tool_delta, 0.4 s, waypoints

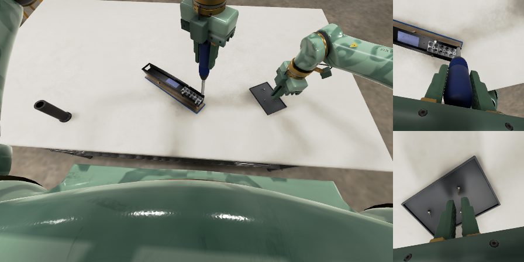R 324 449 332, 0 100 -1, 7 -1 -100, 10. L 24 268 315, 0 100 0, 83 0 -56, 32. Base. Camera 489, 0 93 36, 100 0 0

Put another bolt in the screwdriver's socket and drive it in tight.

R500500500500500500501 L500501503500500500468
